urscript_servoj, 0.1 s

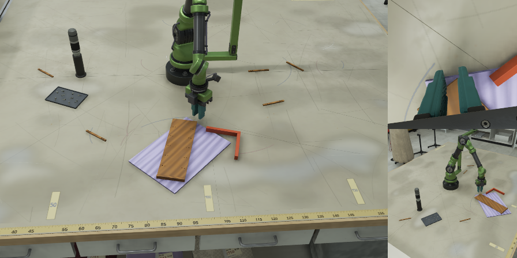R joints -20 19 -16 128 1 41 29, 318 35 43, -1 2 -100, 70 72 1, 20. Camera 1506 -97 1079, -73 7 -68, 8 100 2
servoj([-0.3522, 0.3302, -0.2840, 2.2264, 0.0151, 0.7081, 0.4987])
rq_move(201)

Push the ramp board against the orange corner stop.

servoj([-0.3469, 0.3443, -0.2786, 2.2290, 0.0288, 0.6894, 0.4960])
